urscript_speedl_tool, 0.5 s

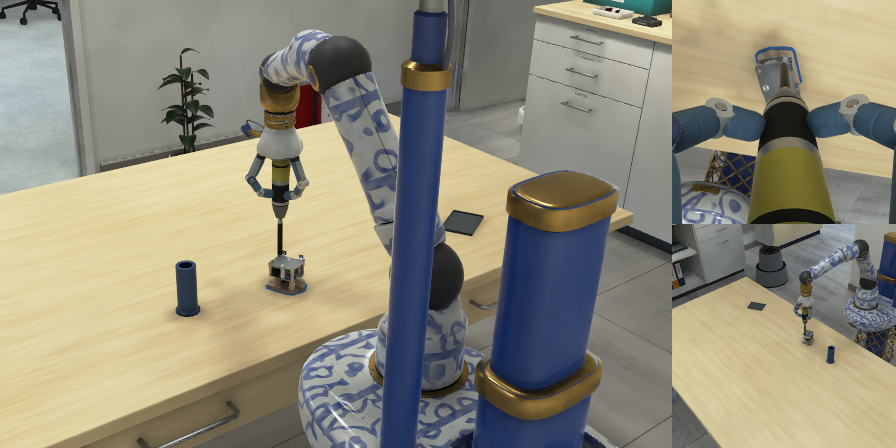R -90 689 1557, 1 100 1, 93 -1 36, 29, tips 0 -22 132, 22 12 132, -18 10 132. Base. Camera 884, 1 43 90, 100 -3 0

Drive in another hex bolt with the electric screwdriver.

speedl(in_tool([0.000, 0.002, 0.002, 0.01, 0.01, -0.78]), a=5)
rq_move(230)
set_thumb([0.000, 0.000, 0.000])
set_index([0.000, 0.000, 0.000])
set_middle([0.000, 0.000, 0.000])
set_base([0.000, 0.000, 0.000])
